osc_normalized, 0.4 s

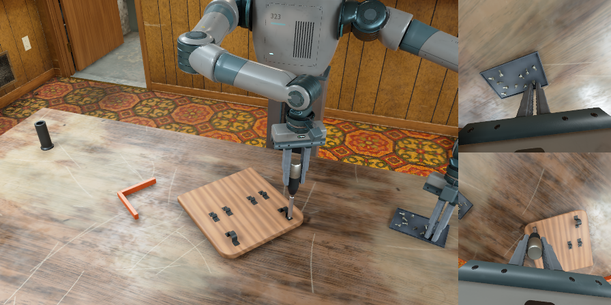R 615 129 170, -1 -1 -100, 45 -89 0, 32. L 552 515 20, 27 -13 -95, 41 91 0, 7. Base. Camera 1486 259 857, -77 -28 -57, -33 94 -1

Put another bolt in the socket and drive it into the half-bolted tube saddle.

[0.002, -0.003, 0.001, 0.000, 0.000, 0.000, 0.66, -0.001, 0.003, -0.013, 0.000, 0.000, 0.000, 0.86, 0.000, 0.000, 0.000]
